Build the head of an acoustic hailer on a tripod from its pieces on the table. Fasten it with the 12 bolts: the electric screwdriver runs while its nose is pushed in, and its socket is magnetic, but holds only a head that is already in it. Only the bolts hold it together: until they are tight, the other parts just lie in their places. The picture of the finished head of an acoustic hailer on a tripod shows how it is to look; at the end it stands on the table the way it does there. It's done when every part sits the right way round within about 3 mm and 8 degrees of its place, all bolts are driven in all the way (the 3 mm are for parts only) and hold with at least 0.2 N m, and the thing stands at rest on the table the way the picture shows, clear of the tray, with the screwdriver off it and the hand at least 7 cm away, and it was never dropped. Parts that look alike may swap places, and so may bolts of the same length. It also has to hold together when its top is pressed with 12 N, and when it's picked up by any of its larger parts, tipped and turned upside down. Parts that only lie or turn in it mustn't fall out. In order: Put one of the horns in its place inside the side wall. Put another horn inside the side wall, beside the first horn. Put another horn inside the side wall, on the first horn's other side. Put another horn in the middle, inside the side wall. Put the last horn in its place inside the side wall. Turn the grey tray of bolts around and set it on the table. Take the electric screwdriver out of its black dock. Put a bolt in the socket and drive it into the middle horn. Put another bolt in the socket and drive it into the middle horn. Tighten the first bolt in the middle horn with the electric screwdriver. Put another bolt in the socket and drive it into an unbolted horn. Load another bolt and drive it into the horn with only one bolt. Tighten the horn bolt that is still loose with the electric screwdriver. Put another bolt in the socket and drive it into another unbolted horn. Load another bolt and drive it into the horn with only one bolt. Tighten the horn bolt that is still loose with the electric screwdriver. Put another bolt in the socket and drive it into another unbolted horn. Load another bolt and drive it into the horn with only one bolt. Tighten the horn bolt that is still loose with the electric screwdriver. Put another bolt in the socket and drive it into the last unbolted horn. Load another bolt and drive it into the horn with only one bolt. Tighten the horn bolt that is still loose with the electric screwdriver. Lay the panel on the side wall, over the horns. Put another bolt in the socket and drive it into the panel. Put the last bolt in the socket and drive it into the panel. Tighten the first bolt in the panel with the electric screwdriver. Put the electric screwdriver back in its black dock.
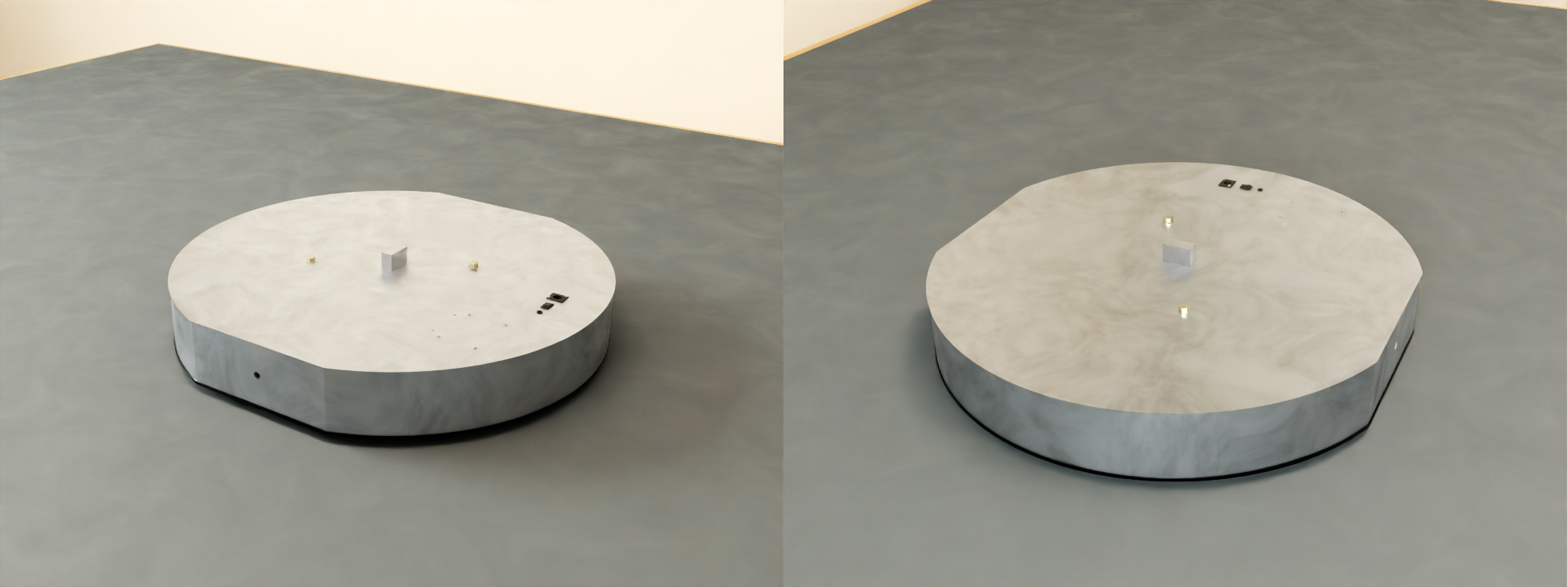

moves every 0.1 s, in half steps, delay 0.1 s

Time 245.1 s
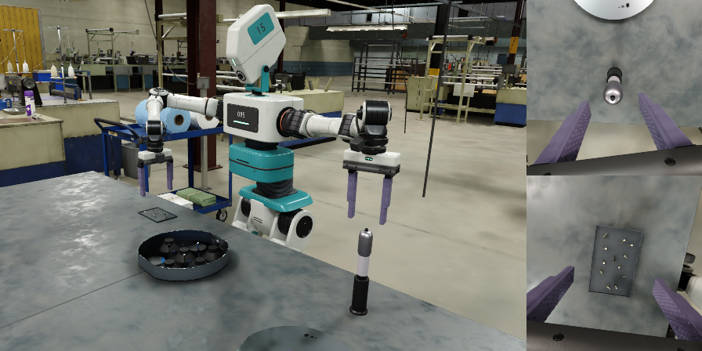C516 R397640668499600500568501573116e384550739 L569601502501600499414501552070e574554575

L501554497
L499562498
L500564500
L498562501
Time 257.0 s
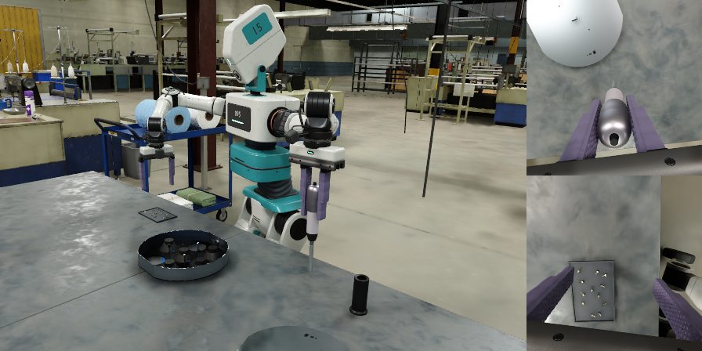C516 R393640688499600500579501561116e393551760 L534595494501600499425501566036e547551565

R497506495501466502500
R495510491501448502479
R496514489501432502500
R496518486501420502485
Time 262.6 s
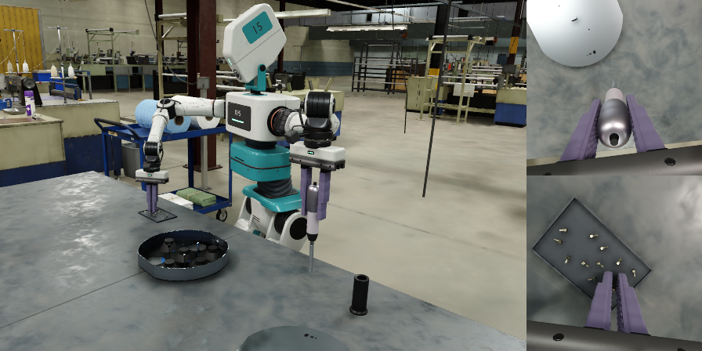C516 R388664676499600492401500515008e391563748 L534595494501600499425501566036e547551565

hold
hold
hold
hold
R498506501498500501496
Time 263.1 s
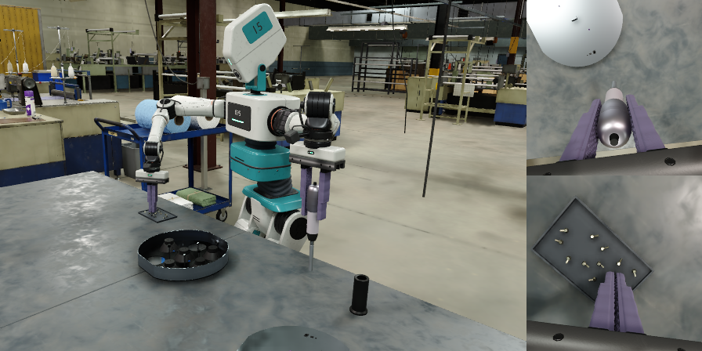C516 R388664676499600492401500515002e391563748 L534595494501600499425501566036e547551565

hold
hold
R498506501500500500508
hold
hold
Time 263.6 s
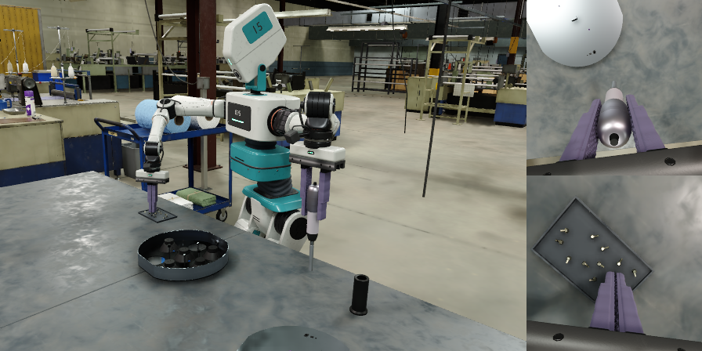C516 R388664676499600492401500515002e391563749 L534595494501600499425501566036e547551565

hold
R498506501500500500508
hold
hold
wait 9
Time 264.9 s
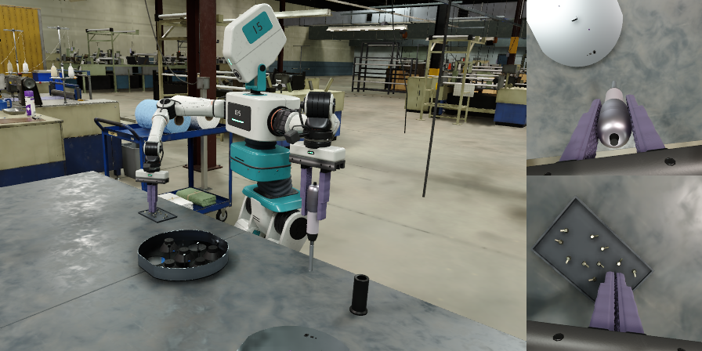C516 R388664676499600492401500515002e391563748 L534595494501600499425501566036e547551565

R498502501500500500490 L496498505
R498496501 L488498514
R500486500500504500500 L475498529500502500500
R502476496500510500500 L465496546500504500500
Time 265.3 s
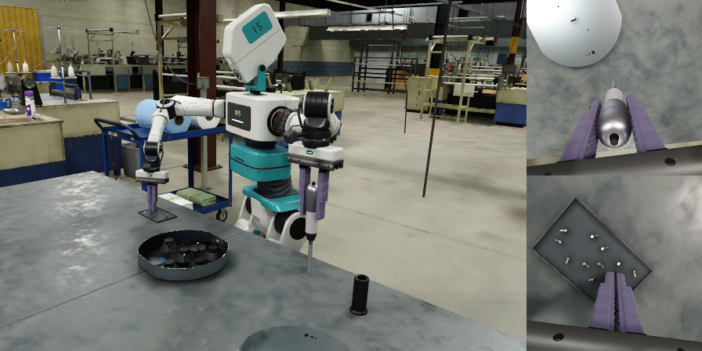C516 R388663676499600492401500515002e391562749 L532595496501600499425502566036e552553566

R508472493504522500500 L454496560501506502500
R515472486510538497500 L446498574503506501500
R520476479513556495500 L440498580503508501500
R527482475514570492500e502490445 L438498579501508502500
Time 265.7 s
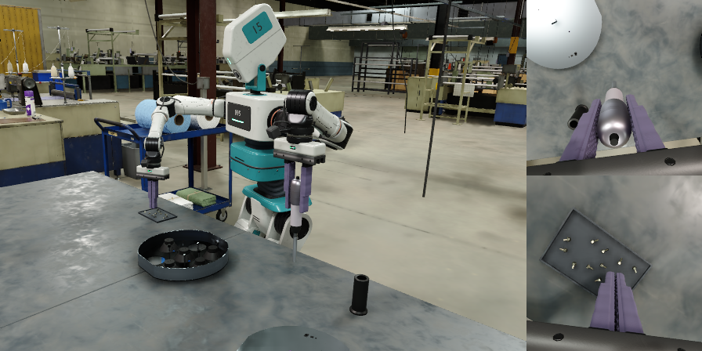C516 R391656673500600498410501543002e391560743 L520595512501600498429502570036e561557569

R532484472513578490500 L436498580501506502500e513510506
R534484468513582487500 L438496579503506501500
R537484464510584485500 L437496582503508501500
R538492466509584483500 L437500582503508501500
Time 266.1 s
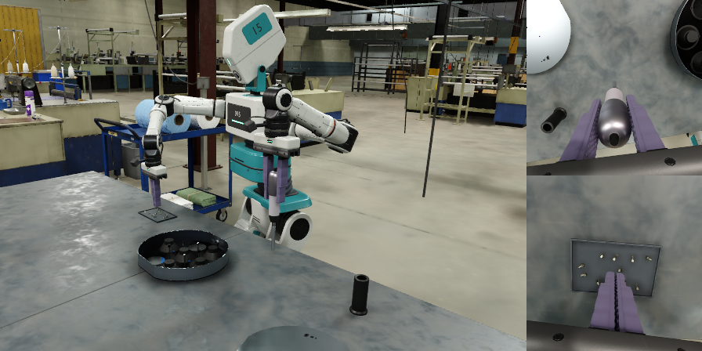C516 R398653667508600505444501583002e392559732 L508595527501600498432502573036e563558570

R538488461506582483500 L437498582503508501500
R538486461501582483500 L437500582501506502500
R539486456498580478500 L436500580501506502500
R541488452493572469500 L438498579503508501500
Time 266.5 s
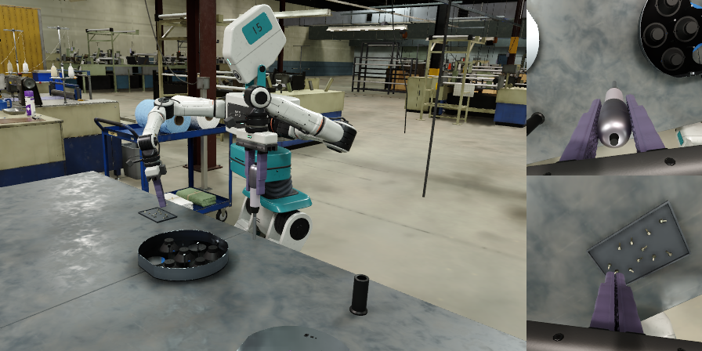C516 R407650659523597498504501600002e392561730 L494596545500600498436502577036e560558568

R548490444487562459500 L435498578503508501500
R555492437479550449500 L435498578501506502500e459482485
R565492429470540441500 L434498577501506502500
R568492422461532435500 L437500575501508502500
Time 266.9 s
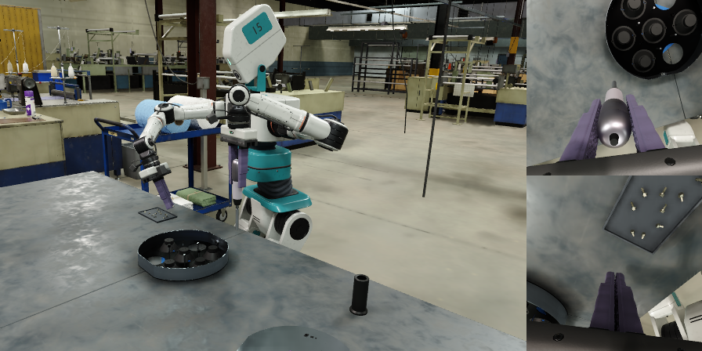C516 R419648645548583473547502588002e393573735 L481595563500600499440501580036e551555565

R561494427458526437500 L437502575500508500500e442482488
R549494434458524446500 L438502579502508499500
R537496448467520459500 L439500581500506500500
R525498464475514473500 L439500581501506502500
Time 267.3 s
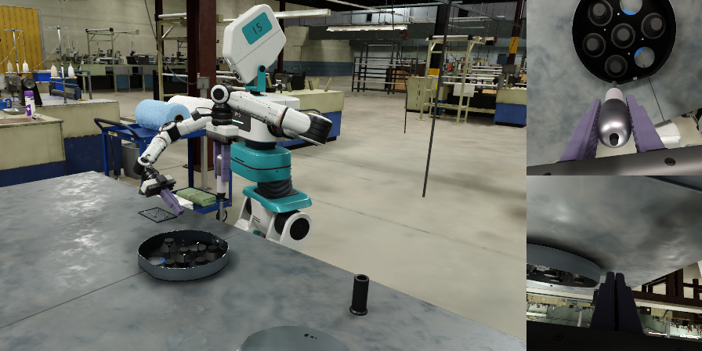C516 R431646629569544442564501577002e400596738 L467596580500600499445501584036e536551563

R516500479485508486500 L439500581501508502500
L439496581501508502500e418476507
L437496582501506502500
L436496580501506502500
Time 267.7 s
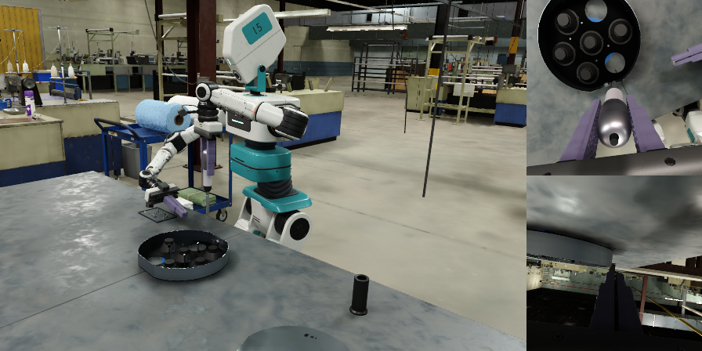C516 R434646625569531435568502573002e402601738 L454597598499600499450500587036e517546564

L438498579500508500500
L439498578500508500500
L443498573501506502500
L450498565501506502500
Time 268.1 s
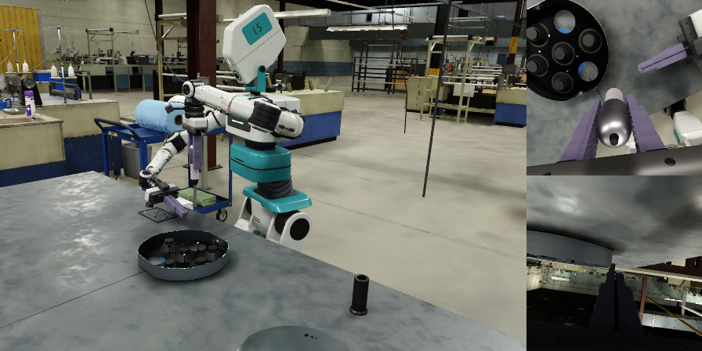C516 R434646625569532435568502573002e402601738 L440597616500600499455500589036e498543571

L461498551e450486530
L474496534501504502500
L486496520
hold
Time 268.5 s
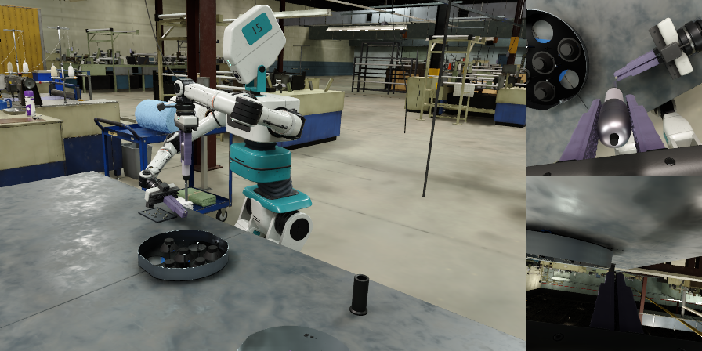C516 R434646625569532435568502573002e402601738 L433596626499600500458500591036e490541576

hold
hold
hold
hold
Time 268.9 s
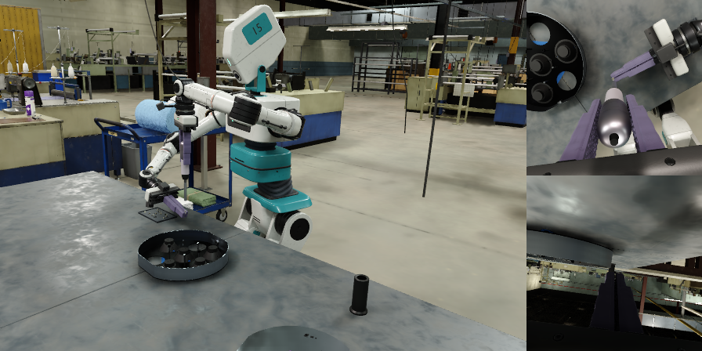C516 R434646625569532435568502573002e402601738 L433597626499600500458499591036e489541576

hold
hold
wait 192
L500506500
L499516498
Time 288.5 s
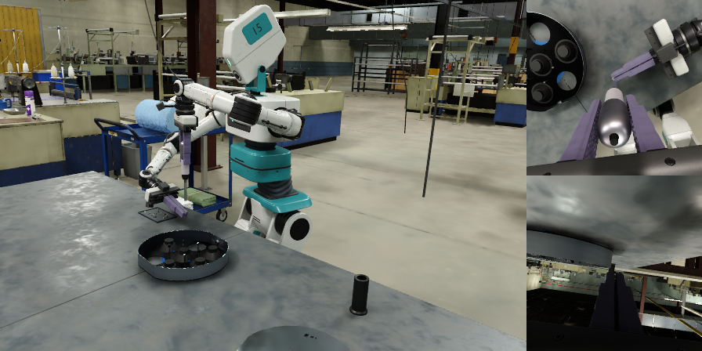C516 R434646625569532435568502573002e402601738 L432597626499600500458499591036e490542576

L500526496
L500532496
L501530497
L499522498
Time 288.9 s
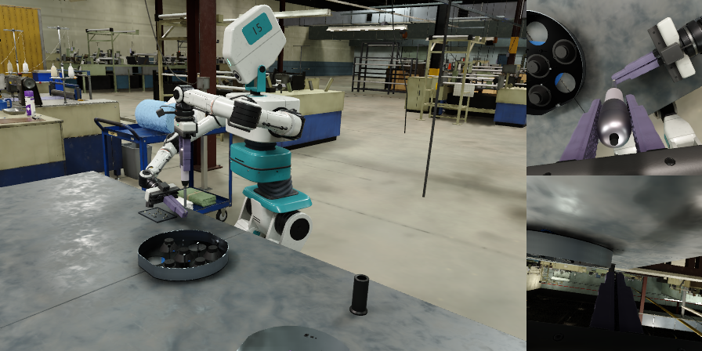C516 R434646625569532435568502573002e402601738 L432604625499600500458499591036e490545575

R500498500 L499512498
L500508500
L499504498500506500500
L499500498500512500500
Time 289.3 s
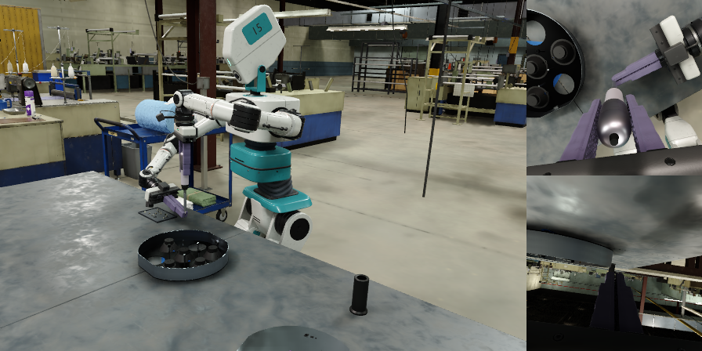C516 R434646625569532435568502573002e402601738 L432606625499600500460499592036e490546575

L502498499500512500500
L505498501498512501500
L502500503498514501500
L495500503499514498500
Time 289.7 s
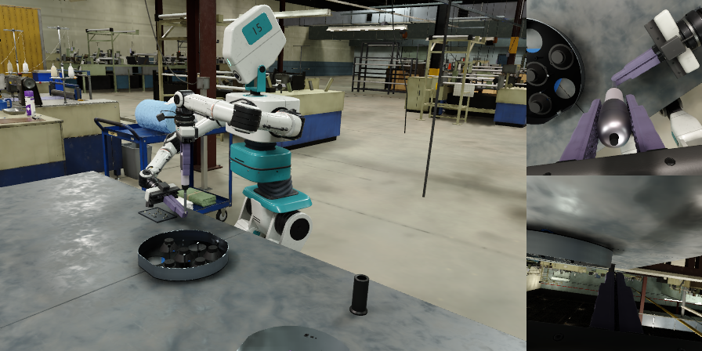C516 R434646625569532435568502573002e402601738 L433606626498600500469500595036e490547574

L496500498501514497500
L502500496500514500500
L506500499499514503500
L505500504500514500500
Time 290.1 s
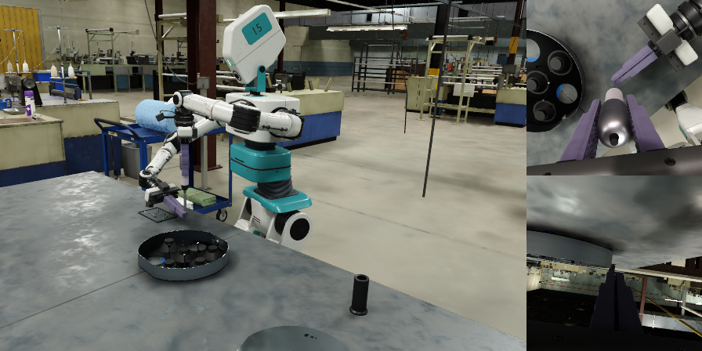C516 R434646625569532435568502573002e402601738 L433606625498600500479499598036e490547574

L498500504499514498500
L494502501499512498500
L501502497500512500500
R500498500499500498500 L507500496501518502500
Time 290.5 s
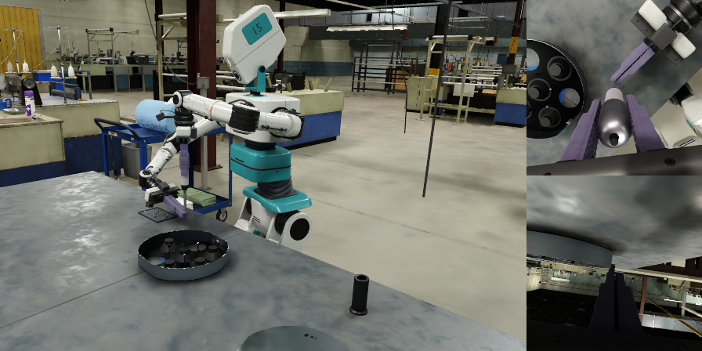C516 R434646625569532435568502573002e402601738 L432606626499600500489500599036e489547575

L504500500500540500500
L499502503499562498500
L498502504499572498500
L499500503500576500500
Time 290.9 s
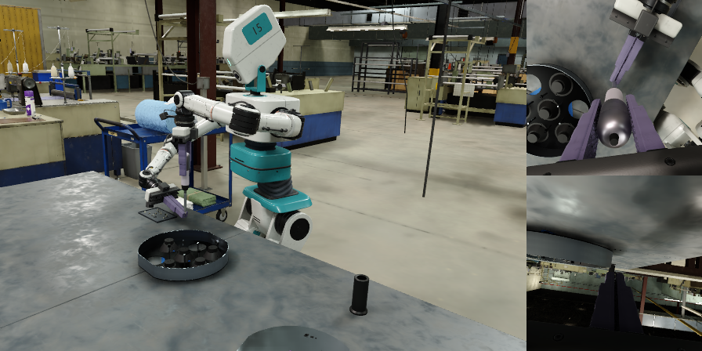C516 R434646625569532435568502573002e402601738 L433607626499600500530501595036e489549574

L501500502500578500500e498502501
L501500502502578499500
L501500502502578499500
L501498502500578500500
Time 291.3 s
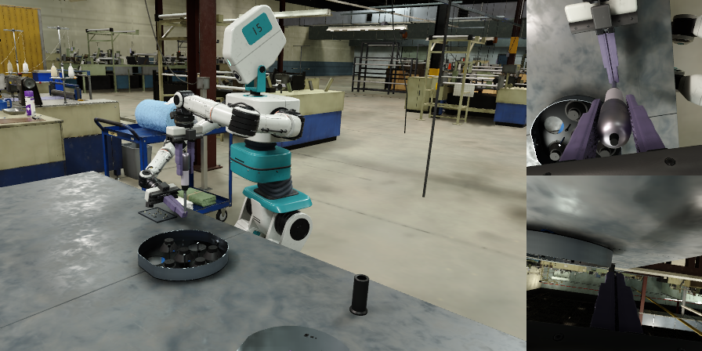C516 R434646625569532435568502573001e402601738 L433607626499600499578501562036e489550574

R500498500 L501498502500576500500
L500498500501566497500
L500500500501526497500
R500500500 L501500502500488500500
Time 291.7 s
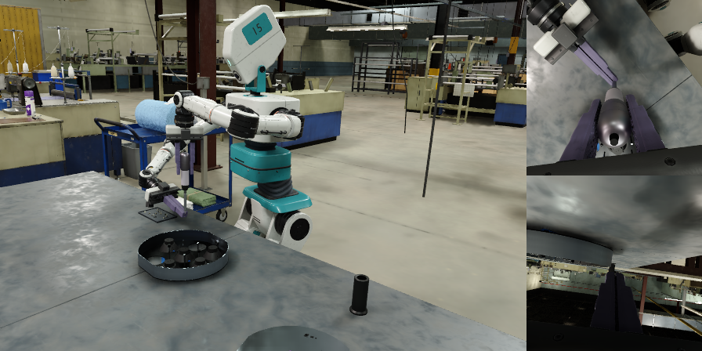C516 R434646625569532435568502573001e402601738 L434607626499600499597501525036e488552575

L501498502500482500500
hold
hold
hold
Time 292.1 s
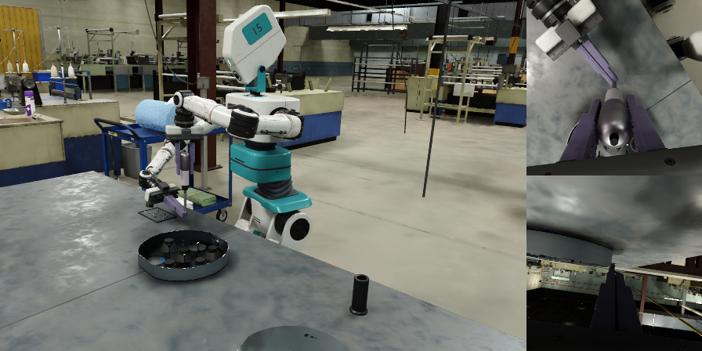C516 R434646625569531435568502573001e402601738 L434607626499600499595501532036e488552575

hold
hold
hold
hold
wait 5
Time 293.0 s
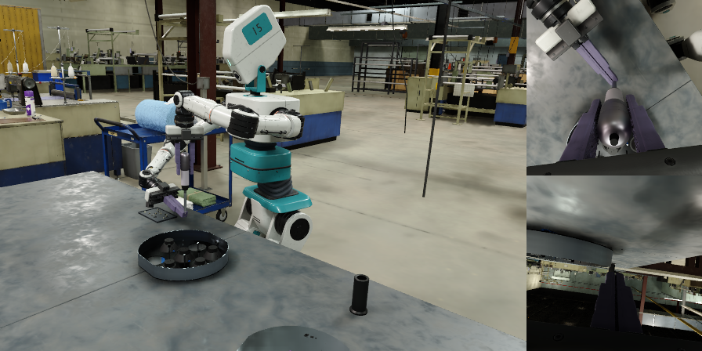C516 R434646625569531435568502573001e402601738 L434607626499600499595501532036e488552575

L500498500502500499500
hold
hold
hold
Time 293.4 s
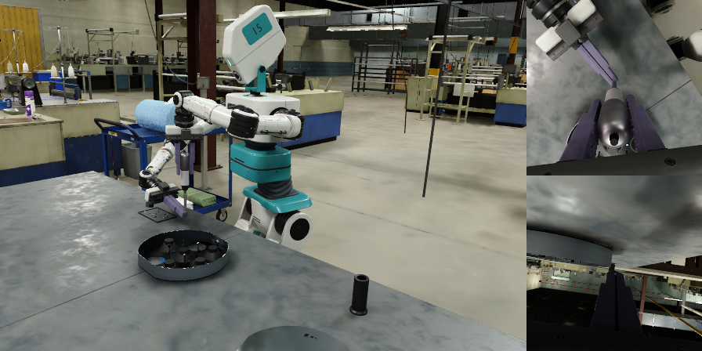C516 R434646625569531435568502573001e402601738 L434607626499600499595501532036e488552575

hold
hold
hold
hold
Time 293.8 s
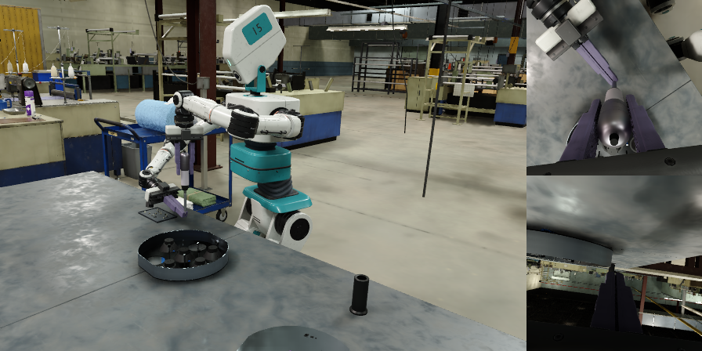C516 R434646625569531435568502573001e402601738 L434607626499600500595501532036e488552575

hold
hold
hold
hold
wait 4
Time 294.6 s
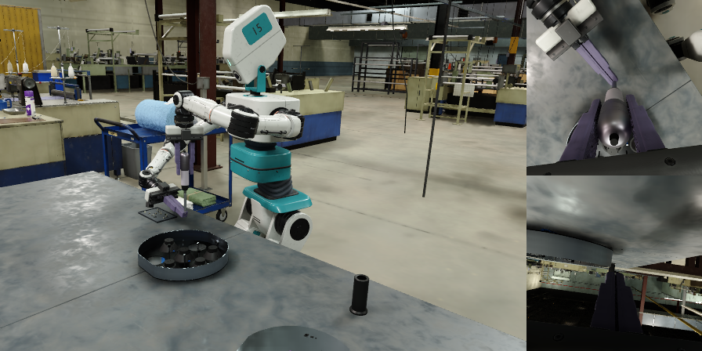C516 R434646625569531435568502573001e402601738 L434607626499600499595501532036e488552575

hold
hold
hold
hold
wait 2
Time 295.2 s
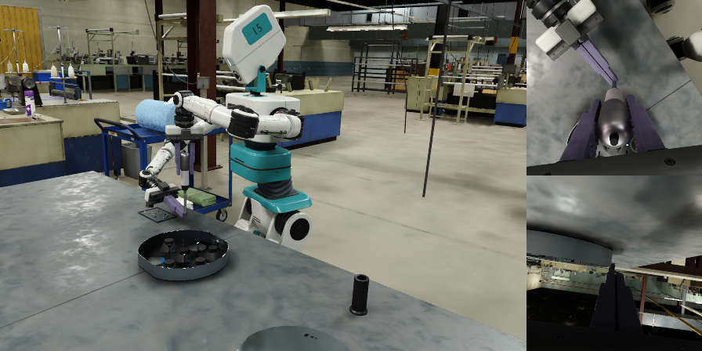C516 R434646625569531435568502573001e402601738 L434607626499600499595501532036e488552575

hold
hold
hold
hold
hold
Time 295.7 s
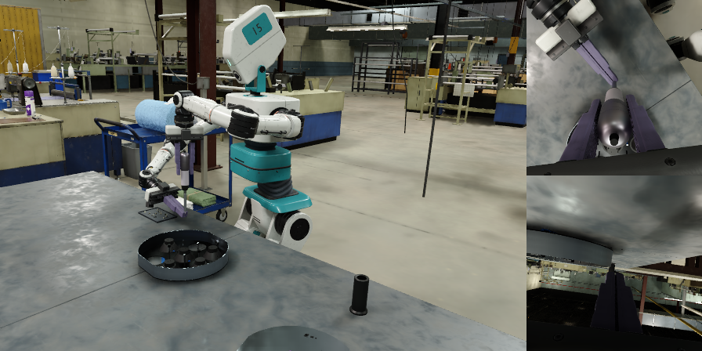C516 R434646625569531435568502573001e402601738 L434607626499600499595501532036e488552575

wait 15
R500500500500500500521
hold
hold
hold
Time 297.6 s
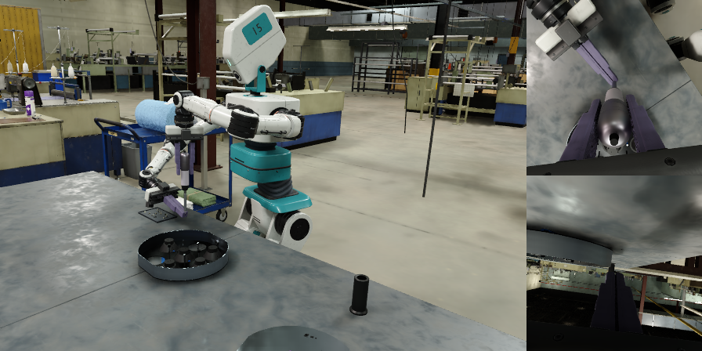C516 R434646626569531435568502573001e402601738 L434607626499600500595501532036e488552575

hold
hold
hold
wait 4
R497502502 L502494499
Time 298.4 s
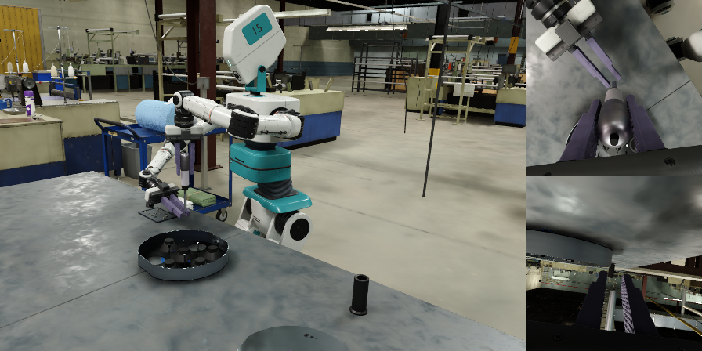C516 R434646625569531435568502573022e402601738 L434607626500600500595501532036e488552574

R494502506 L502490499
R486500515502498503500 L500484488
R478500525506496506500e486474508 L499482475
R470504539514488515500 L501482455
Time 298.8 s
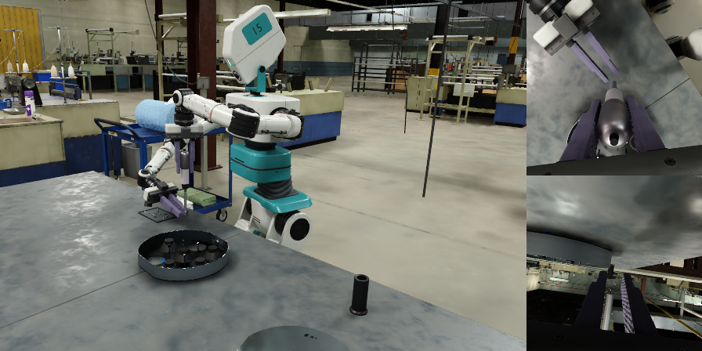C516 R431646629569534437567502574022e401599740 L434604624500600500595500532036e490551574

R462504553521480527500 L503486435
R455506566529472541500 L505492418
R450506576533466552500 L506496408
R446506581534462561500 L506498404
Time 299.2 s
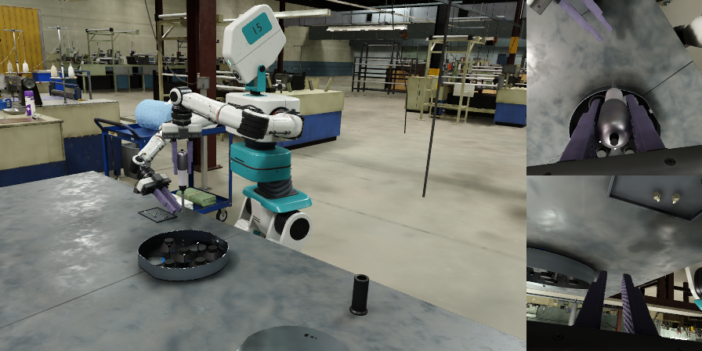C516 R421648643565564460551503586022e394583739 L434602606500600500595500532036e498552569

R440504582532460565503 L506498404
R440504580525454562500 L505500406e537498487
R445504572518448557496 L504502409
R451506562508438549500e498450492 L503512419
